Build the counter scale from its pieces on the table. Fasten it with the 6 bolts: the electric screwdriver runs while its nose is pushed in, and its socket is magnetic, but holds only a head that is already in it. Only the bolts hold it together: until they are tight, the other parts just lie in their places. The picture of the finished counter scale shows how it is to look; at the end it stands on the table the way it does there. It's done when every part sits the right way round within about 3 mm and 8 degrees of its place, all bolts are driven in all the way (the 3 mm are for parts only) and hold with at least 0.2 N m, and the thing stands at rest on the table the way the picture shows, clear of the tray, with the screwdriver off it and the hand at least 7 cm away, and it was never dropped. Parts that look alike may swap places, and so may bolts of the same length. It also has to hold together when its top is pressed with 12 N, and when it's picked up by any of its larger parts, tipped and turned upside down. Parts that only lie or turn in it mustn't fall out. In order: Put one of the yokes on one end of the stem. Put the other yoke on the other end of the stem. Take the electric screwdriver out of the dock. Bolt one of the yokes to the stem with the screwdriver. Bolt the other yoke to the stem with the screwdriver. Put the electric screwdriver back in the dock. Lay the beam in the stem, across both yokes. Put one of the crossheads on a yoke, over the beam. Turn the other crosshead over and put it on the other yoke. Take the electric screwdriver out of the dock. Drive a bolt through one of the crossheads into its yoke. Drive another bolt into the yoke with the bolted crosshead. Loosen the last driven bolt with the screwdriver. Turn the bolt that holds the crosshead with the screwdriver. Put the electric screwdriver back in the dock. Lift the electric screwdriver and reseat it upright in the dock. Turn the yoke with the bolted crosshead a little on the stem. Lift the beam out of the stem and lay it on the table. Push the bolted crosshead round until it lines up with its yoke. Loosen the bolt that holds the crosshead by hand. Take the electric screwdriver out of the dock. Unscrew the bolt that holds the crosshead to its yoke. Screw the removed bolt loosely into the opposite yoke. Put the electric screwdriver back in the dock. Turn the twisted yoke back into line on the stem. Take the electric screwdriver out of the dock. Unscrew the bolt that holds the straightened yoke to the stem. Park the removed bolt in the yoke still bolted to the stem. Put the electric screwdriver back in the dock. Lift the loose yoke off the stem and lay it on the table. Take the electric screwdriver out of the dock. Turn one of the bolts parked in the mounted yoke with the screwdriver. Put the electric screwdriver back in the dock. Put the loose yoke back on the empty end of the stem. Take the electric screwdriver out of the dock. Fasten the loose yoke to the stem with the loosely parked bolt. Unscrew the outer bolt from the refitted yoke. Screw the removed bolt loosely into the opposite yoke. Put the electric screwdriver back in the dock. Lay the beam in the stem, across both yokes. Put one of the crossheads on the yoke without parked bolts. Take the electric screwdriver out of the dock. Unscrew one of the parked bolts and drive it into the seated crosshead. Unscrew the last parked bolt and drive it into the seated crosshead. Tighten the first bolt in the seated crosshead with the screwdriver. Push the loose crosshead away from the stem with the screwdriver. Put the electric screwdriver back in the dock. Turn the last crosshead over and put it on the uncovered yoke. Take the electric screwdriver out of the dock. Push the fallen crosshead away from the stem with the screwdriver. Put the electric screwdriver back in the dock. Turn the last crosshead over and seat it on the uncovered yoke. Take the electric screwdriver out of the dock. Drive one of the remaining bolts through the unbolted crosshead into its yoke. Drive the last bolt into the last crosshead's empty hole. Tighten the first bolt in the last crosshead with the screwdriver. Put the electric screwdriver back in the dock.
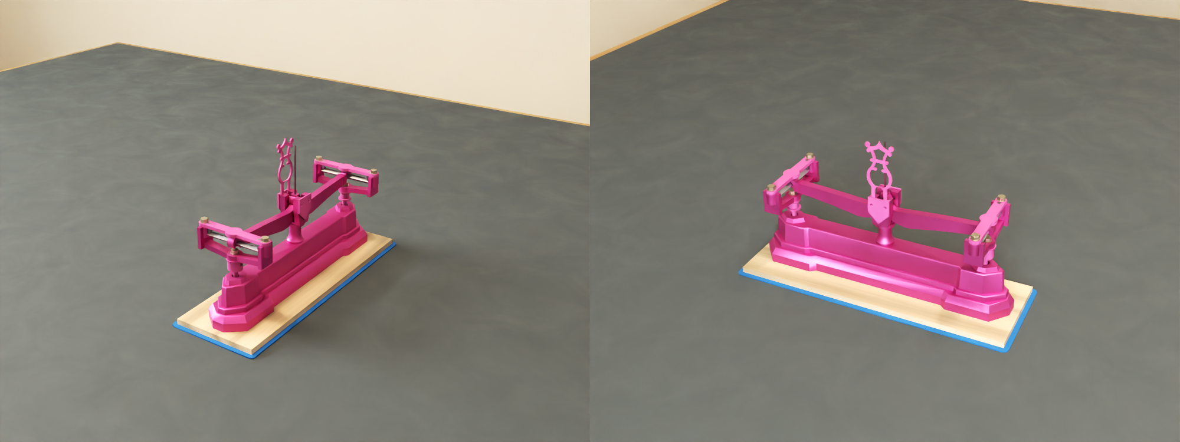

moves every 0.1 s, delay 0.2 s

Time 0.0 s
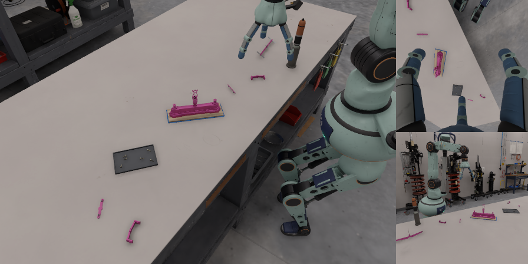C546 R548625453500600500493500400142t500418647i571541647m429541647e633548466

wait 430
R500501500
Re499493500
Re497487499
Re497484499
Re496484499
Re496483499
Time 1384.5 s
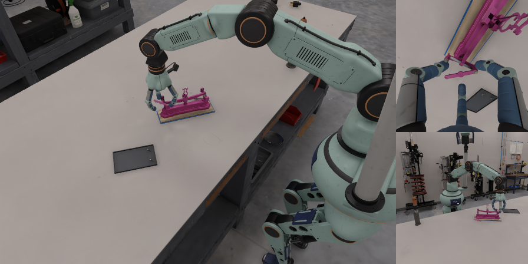C546 R462693467500600500533500406058t500463647i532519647m468518646e537598439

hold
hold
hold
hold
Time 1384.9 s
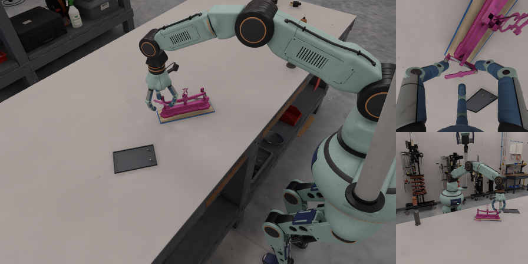C546 R462693467500600500533500406058t500463647i532518646m468518646e537598439

hold
hold
hold
Rt500498499
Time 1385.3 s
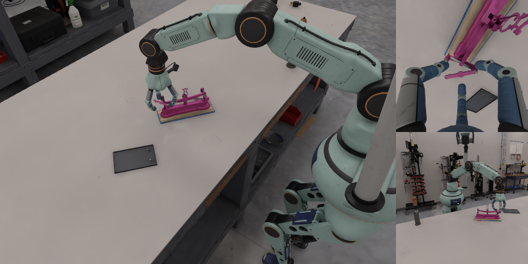C546 R462693467500600500533500406058t500463647i532518646m468518646e537598439

hold
Rt500498500
R500500501500503500500i493501499
R500500501500504500500t500502500i494498499m504498499
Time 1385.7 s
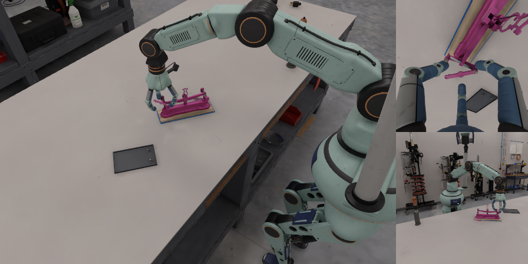C546 R462693467500600500533500406058t500463646i532518646m468518646e537599439

R500500501500504500500t500505499i491495498m509495498
R500500500500505500500t500507498i489494497m510494497
R500500500500504500500t500504499i491496498m505497499
R499499500500503500500t500500501i495498499m499501501
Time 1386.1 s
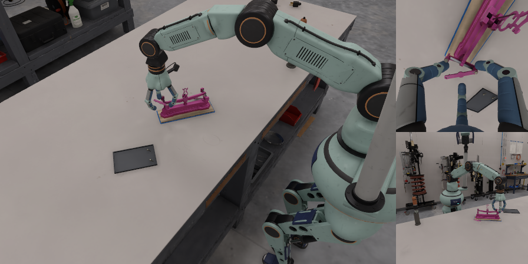C546 R461693468500600500529500404052t500465646i532518646m473515645e537599439

Rt500498501i496499499m495503501
Rt500497501i497500499m495503501
Ri497500500m496502501
Rt500497501i497500500m497502501
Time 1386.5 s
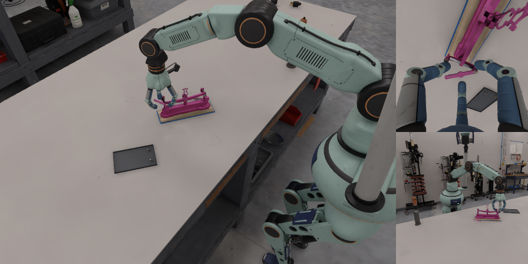C546 R461693468500600500526500403051t500466646i532517646m474515645e537599439

Ri498500500
Rt500497500m498501500
hold
hold
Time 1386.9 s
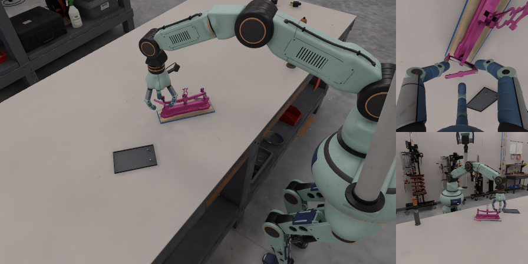C546 R461693468500600500526500403055t500465646i533518647m470517646e537599439

hold
Rt500499500i496500499m501499500
Rt500501500i495499499m502499500
hold
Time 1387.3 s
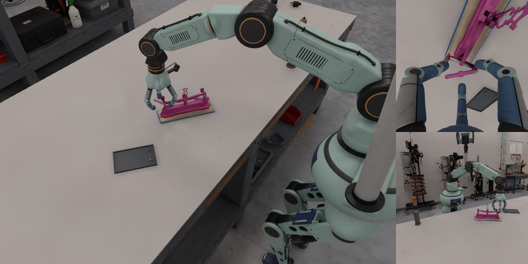C546 R461693468500600500526500403057t500463646i533518647m469518646e537599439

hold
Ri496499499
Rt500499500i497500499m499500500
Rm499501500
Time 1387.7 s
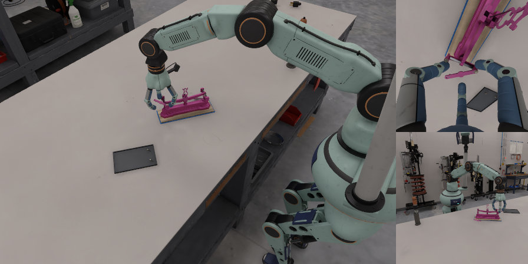C546 R461693468500600500526500403055t500464646i533517647m471517646e537599439

Rt500498500
Ri498500500m499501501
Rt500499500i496500499
Rt500501500i495499499m502499499
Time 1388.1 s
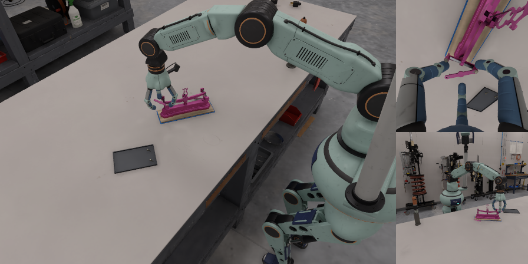C546 R461693468500600500526500403056t500464646i533518646m470517646e537599439

hold
hold
Rt500499500i496499499m499500500
Ri497500500
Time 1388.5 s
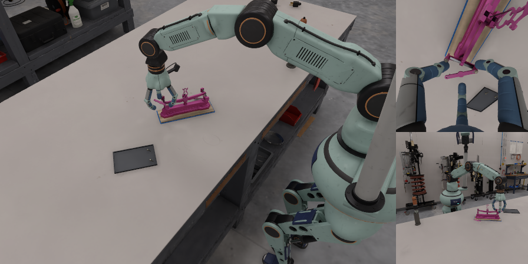C546 R461693468500600500526500403055t500464646i533517646m471517645e537599439

Rm498501501
Ri496499500m500500501
Ri495499499
Rm501499500
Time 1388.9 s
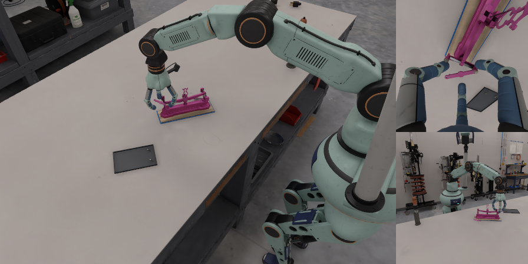C546 R461693468500600500526500403056t500464646i533518647m470517646e537599439

Ri496499499
Ri497500500m499500500
Rt500499501m499501500
Ri498500500
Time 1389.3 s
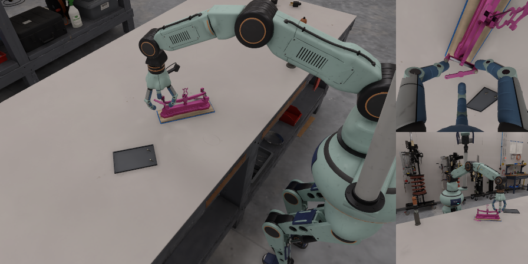C546 R461693468500600500526500403055t500464646i533517647m471517646e537599439

Rm499501500
Rt500498500
hold
hold
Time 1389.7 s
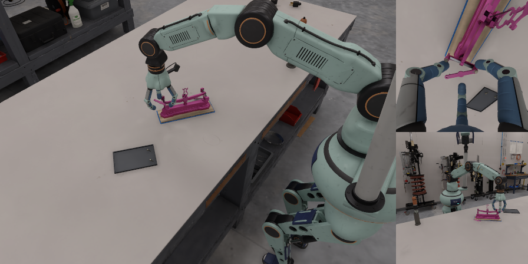C546 R461693468500600500526500403057t500464646i533518647m470517646e537599439

Ri498501499
Rt500499500
Ri497500499
Rt500501500i495499499m502499499
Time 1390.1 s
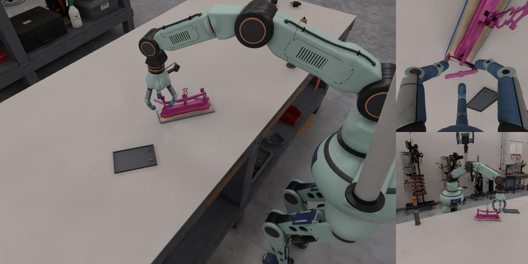C546 R461693468500600500526500403058t500463646i534518647m469518646e537599439

Rt500502500i494498499m503498499
hold
hold
R500500500
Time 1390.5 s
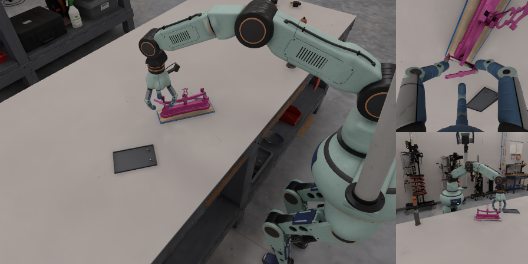C546 R461693468500600500526500403055t500464646i533517646m471517646e537599439

Ri496499500m499501501
Rt500499500
hold
Ri497500499m499500500
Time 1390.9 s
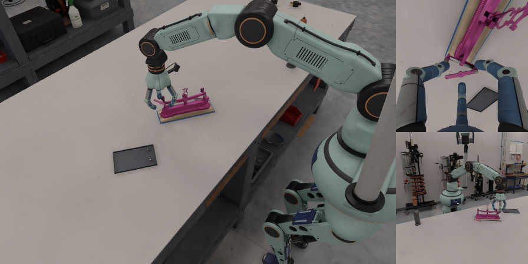C546 R461693468500600500526500403054t500465646i533517646m472516646e537599439

hold
hold
Rt500499500i497500500m499501500
hold
